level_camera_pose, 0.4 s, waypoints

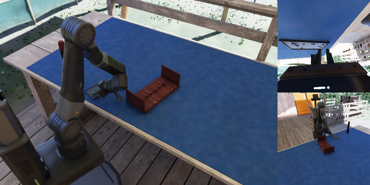R -264 917 985, -70 62 35, -45 -1 -89, 15. Base. Camera 958, -1 68 73, 100 2 0
R434729496430562535455499411015 B500500500

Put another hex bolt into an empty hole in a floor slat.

R434730496431563535454499411015
